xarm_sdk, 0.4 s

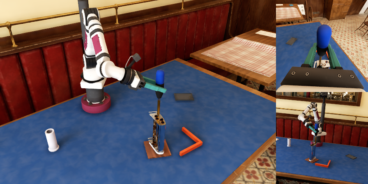R 371 -296 314, 85 29 -44, 32 -95 0, 34. Camera 354 -1134 804, -8 85 -52, 100 9 0
arm.set_servo_cartesian([370.6, -295.8, 314.2, -179.7, -63.8, 18.4])
arm.set_gripper_position(365)

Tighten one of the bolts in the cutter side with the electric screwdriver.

arm.set_servo_cartesian([370.2, -295.7, 312.3, -179.7, -63.8, 18.4])
arm.set_gripper_position(0)
